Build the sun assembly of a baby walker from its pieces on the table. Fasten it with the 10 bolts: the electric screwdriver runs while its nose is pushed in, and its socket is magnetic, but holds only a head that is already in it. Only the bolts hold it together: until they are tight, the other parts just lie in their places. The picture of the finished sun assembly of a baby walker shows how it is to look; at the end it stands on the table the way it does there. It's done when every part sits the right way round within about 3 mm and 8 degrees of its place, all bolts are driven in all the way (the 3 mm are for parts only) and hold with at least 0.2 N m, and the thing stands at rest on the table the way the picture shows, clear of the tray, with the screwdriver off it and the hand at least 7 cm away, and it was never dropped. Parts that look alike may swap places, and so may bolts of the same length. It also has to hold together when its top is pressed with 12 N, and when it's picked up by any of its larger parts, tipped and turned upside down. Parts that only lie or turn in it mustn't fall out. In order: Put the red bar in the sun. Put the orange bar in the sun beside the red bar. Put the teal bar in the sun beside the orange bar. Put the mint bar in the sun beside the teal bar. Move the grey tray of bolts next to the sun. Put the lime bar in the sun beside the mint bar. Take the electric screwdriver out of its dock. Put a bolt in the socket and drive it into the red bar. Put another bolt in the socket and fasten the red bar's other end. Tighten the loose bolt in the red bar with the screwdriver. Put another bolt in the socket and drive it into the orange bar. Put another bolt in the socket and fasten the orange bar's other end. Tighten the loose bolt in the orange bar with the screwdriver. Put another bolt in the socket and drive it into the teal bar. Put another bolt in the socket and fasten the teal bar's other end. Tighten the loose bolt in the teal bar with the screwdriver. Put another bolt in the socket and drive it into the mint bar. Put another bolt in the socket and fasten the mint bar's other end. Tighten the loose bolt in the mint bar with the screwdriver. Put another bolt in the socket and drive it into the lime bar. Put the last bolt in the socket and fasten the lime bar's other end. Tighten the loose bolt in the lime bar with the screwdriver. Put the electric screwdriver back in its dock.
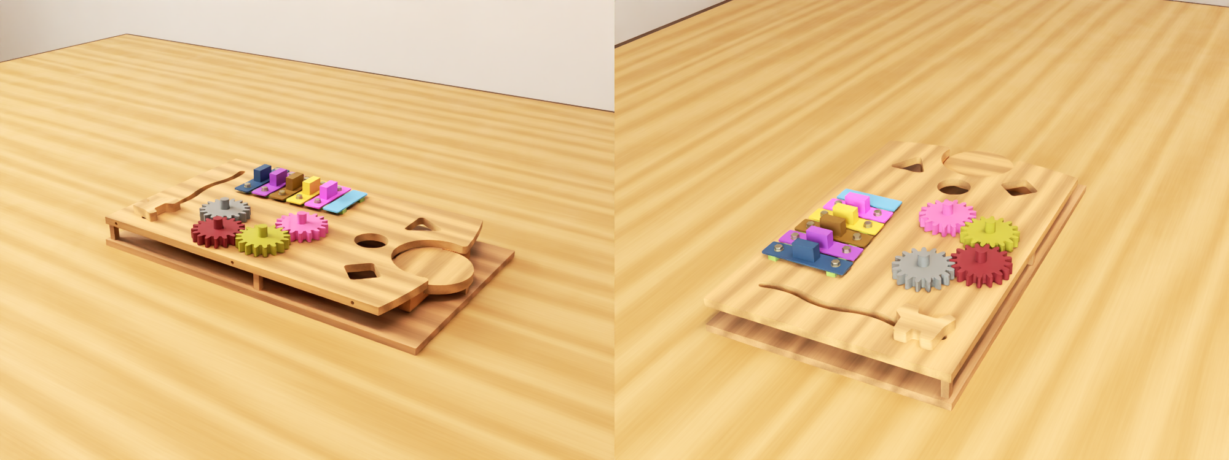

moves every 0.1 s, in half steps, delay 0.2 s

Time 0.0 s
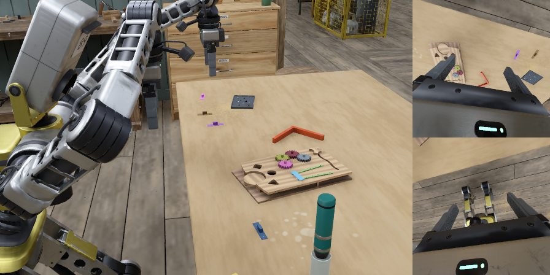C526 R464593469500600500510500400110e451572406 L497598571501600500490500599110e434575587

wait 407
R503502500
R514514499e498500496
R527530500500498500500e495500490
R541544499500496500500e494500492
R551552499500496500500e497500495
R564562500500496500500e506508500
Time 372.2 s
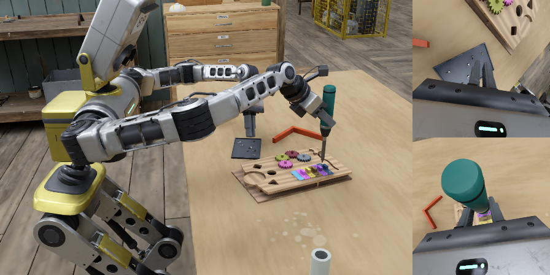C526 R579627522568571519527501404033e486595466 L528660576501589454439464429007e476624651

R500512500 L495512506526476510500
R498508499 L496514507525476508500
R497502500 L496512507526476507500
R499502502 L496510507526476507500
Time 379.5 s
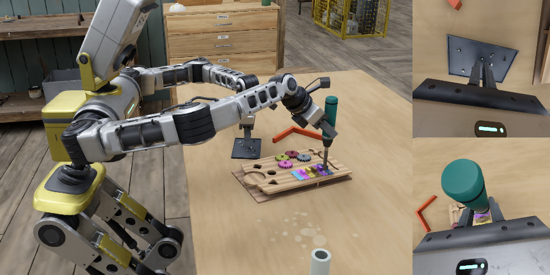C526 R580632522568571519526501404033e487596466 L526669580500600500483500401007e486620640

R498502499 L499508502
L499508502
R499500502 L500506500
L500506500
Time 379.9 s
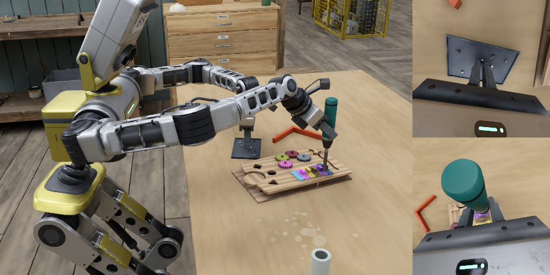C526 R580633522568571519526501404033e487597465 L526671580500600500484500401007e486620640

hold
L500504500
R497500500
L500502500
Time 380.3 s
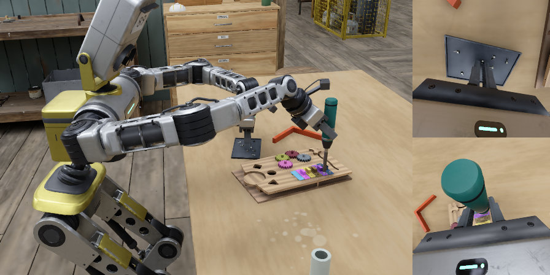C526 R580633522568571519526501404033e487597465 L526672580500600500484500401007e486621640

R500500500
L500502500500500500493
R500500500
R500500500
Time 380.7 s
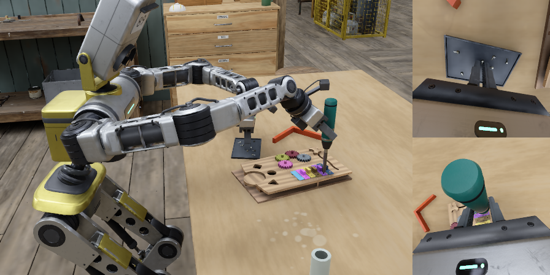C526 R580633522568571519526501404033e487597465 L526672580500600500484500401002e486621640

R502502501
hold
hold
R497500500
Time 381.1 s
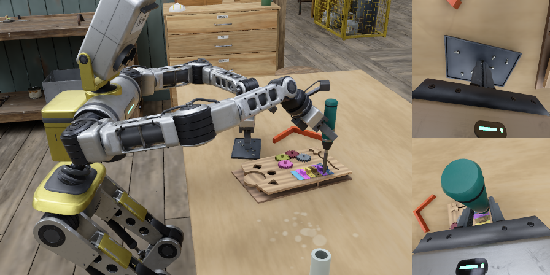C526 R580634522568571519526501404033e487597466 L526672580500600500484500401002e486621640

hold
R498500499
hold
hold
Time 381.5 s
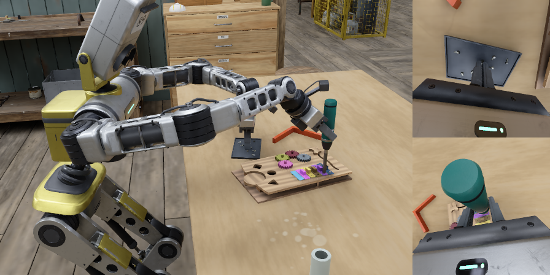C526 R580634522568571519526501404033e487597465 L526672580500600500484500401002e486621640

R502500501
hold
R499500502
R497500500
R498500499500500500500
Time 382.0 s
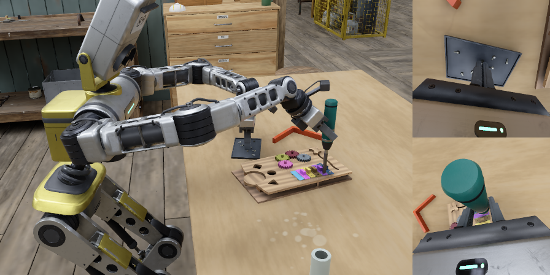C526 R580634522568571519526500404033e487597465 L526672580500600500484500401002e486621640

R500502497
R503502497
R501502498
R500502503
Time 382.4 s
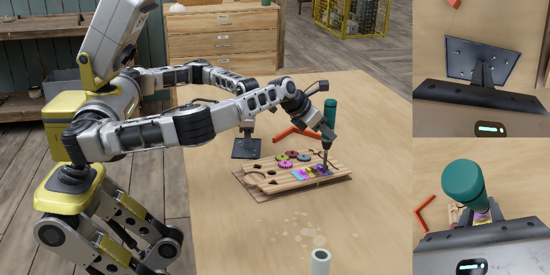C526 R580634522568571519526501404033e487597465 L526672580500600500484500401002e486621640

R499502502
hold
R500502497
hold
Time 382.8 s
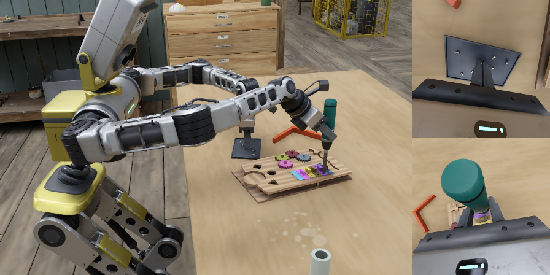C526 R579634522568571519526500404033e487597465 L526672580500600500484500401002e486621640

hold
hold
hold
hold
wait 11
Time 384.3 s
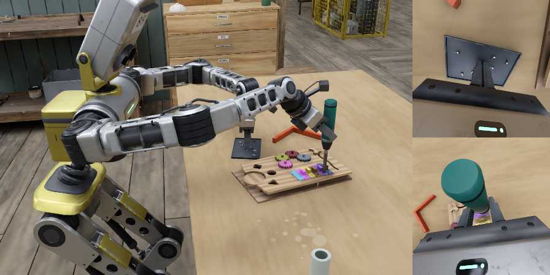C526 R579634522568570519526501404033e487597465 L526672580500600500484500401002e486621640

hold
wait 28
R500504500 L498490499
R500506500 L500474497498504499500
R500508500 L509464492491512492500
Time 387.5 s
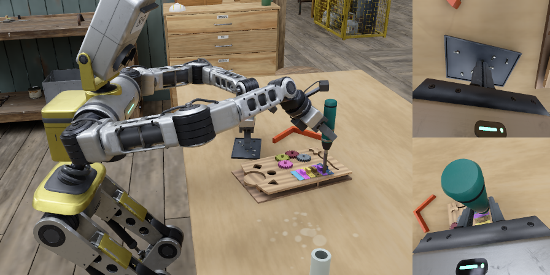C526 R579634522568571519526501404033e487597465 L526672580500600500484500401002e486621640

R500510500 L520464486484520488500
R500510500 L534470476479524487500
R500510500 L546474469479524484500
L557476459480524483500
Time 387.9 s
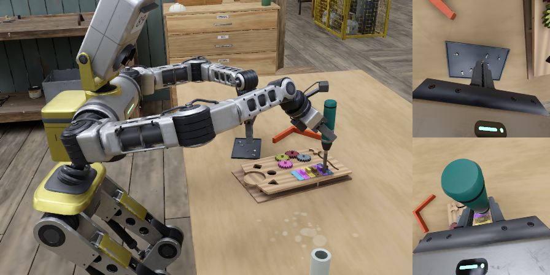C526 R579634522569570519526501404033e487597465 L532663576508599487468490406002e485619641

L565476453479524482500
L570480447480524480500
R502508501 L574480445482524479500
L580484445483524477500
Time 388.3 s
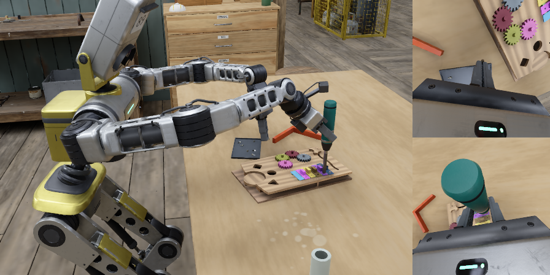C526 R579635522569570519526501404033e487597465 L544659567516595472452483414002e489620636

L584488443483522477500
L586492445483522477500
L583496448484522476500
L575502451486520474500
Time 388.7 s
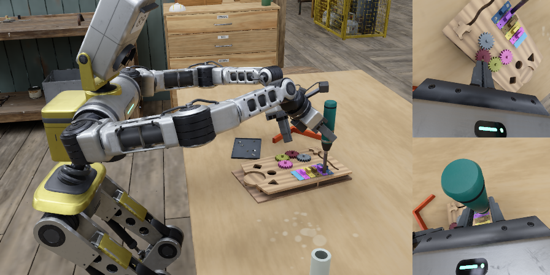C526 R579635522568571519526500404033e487597465 L562656555525587457434482427002e495622625

L566506452487518473500
R500506500 L557510459485518471500
R500502500 L547514467485520471500
R502500501 L535520478487518473500
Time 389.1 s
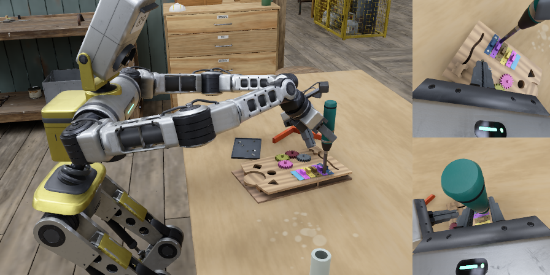C526 R579635522568570519526501404033e487597465 L576656545533576444421490439002e498625614

R502500501 L522526484488514474500
R499500502 L512526492492508482500
L504520495
L500512497
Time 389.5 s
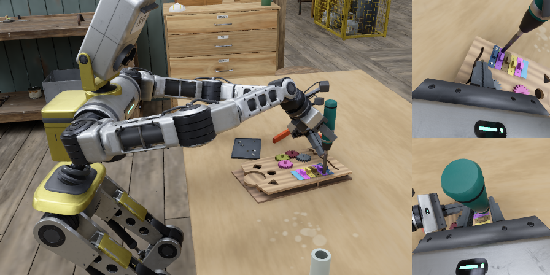C526 R579634522568571519526500403033e487597465 L582662541540564434414500449002e497632612

L498508499
L500506500
L500504500
L500502500
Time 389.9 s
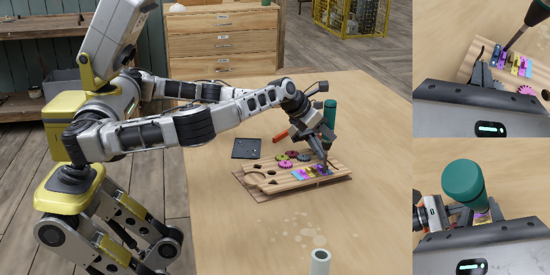C526 R579634522568571519526500404033e487597465 L582663541540564434414500449002e497633611

hold
L500502500500502500500
hold
L500500500
hold
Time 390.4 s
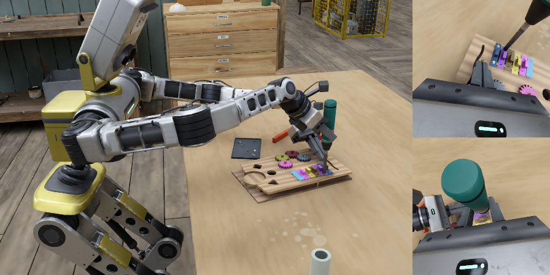C526 R579634522568571519526500404033e487597465 L582664541539564434414500450002e497633611

hold
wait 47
R500502500502498501500 L500502500
R500502500502496501500 L500504500
R500502500500494500500 L500506500
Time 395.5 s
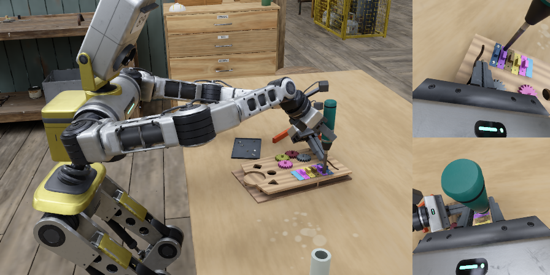C526 R579634522568571519527500404033e487597465 L582664541539564434414500450002e497633611

R500500500500492500500 L500506500
R501500498502494501500
R501498498
R500496500499498502500
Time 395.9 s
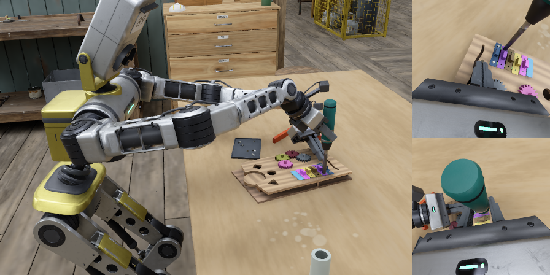C526 R579634522567570523531501405033e487598464 L582664541539563433414500450002e497633611

R500492500
R500488500
R498484499
R497484500
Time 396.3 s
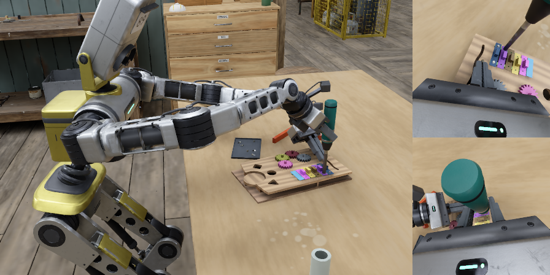C526 R580634522566571523532501405033e487598464 L582664541539563433414500450002e497633611

hold
hold
hold
R500498500 L499496502
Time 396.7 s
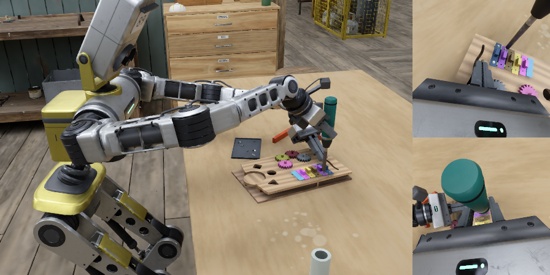C526 R579632522566571523532500405033e487597464 L582664541539563433414500450002e497633611

L497478500
L483458498
R500496500 L459450498
R499484502 L435458499
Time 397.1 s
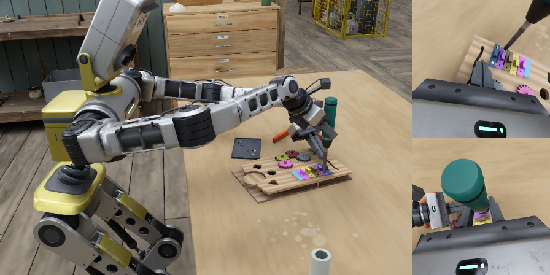C526 R579632522566571523532500405033e487597464 L579658540539564434414501449002e497632613

R496468502 L415468497
R484452512501498498500 L412480497
R466444529501496498500 L419490498e478492552
R451442547500496500500 L428492498
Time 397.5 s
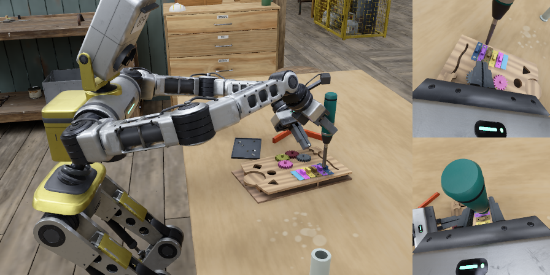C526 R577625524566571524533501406033e486595465 L562652540540564434414501449002e492630627

R440444562498496499500 L433490500
R434452567498496499500 L446492514493508499500
R429462568500496500500 L460496531484518497500
R428468570500496500500 L466498550479524497500
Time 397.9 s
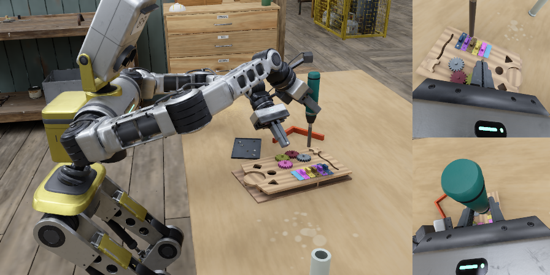C526 R563614537566571525536500407033e483587467 L548650542537561430412499453002e487630637

R427472571500496500500 L466498563477526496500
R428474570500496500500 L465496570476526495500
R429478566500496500500 L464498572474526493500
R433486561500496500500 L465500568474526493500
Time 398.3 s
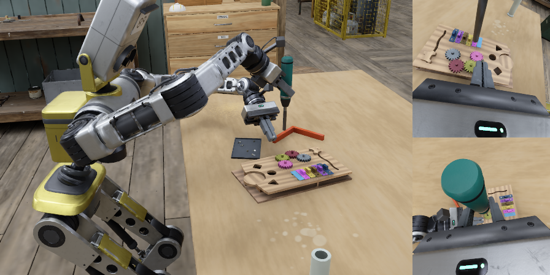C526 R549609551565571527538500408033e481580472 L542650554526548416405496469002e475635649

R441494558501496498500 L469500560474526493500
R455508546501496498500 L473498543474524493500
R467520532500494500500 L476500521474524493500
R480524520 L483500501478520494500
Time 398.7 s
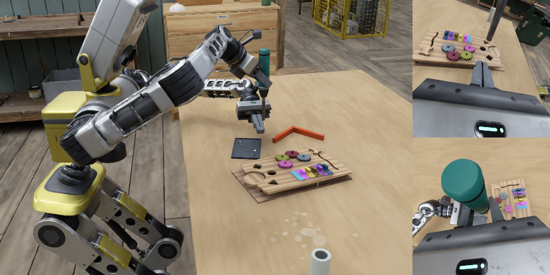C526 R536608564565570529542500409033e480576478 L534649567510527404401498489002e465641654

R493522508 L492502488484514494500
R497514500 L496502486490508496500
R498508499 L498502490
L498500493
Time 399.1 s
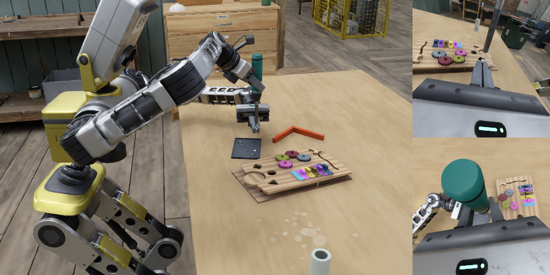C526 R534613566564570530543500410033e481577479 L532650566501517401400500499002e466646651

R500502500
L500500497
hold
hold
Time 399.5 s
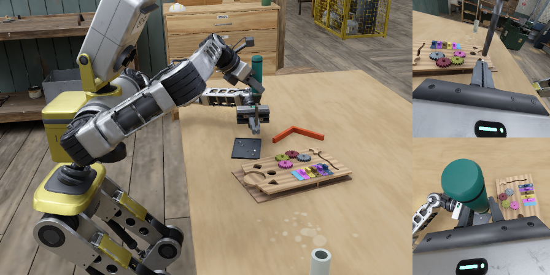C526 R534614566564570530543500410033e481577479 L532650565501517401400500499002e466647650

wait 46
R498500499503500500500
R498506496506500500500
R501512493507500501500e502502486
R501510496
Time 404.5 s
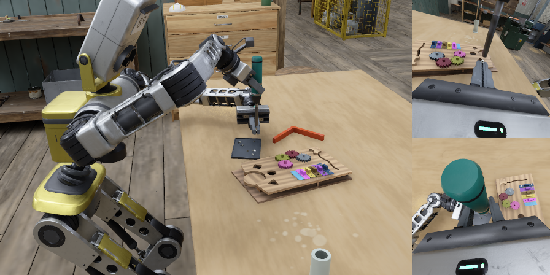C526 R534614565564570532543502410033e481578478 L532650565501517401400500499002e466647650

R500504500 L500500500
R500502500500500500500
R500500500
hold
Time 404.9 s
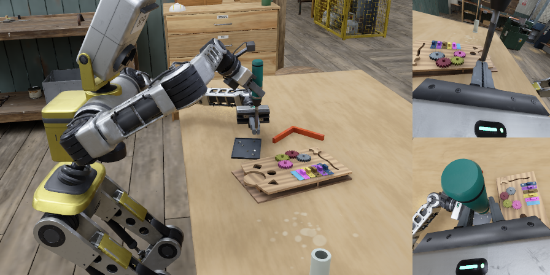C526 R534616565564570533543504410033e481578477 L532650565501517401400500499002e466646650

R499500502
hold
R498500499
R499500502
hold
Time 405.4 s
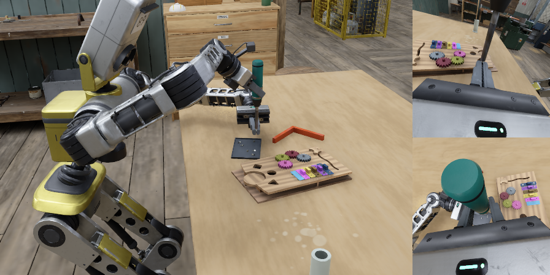C526 R534616565564570533543503410033e482578477 L532650565501517401400500499002e466646650

R499500502
R498500499
hold
R500502500
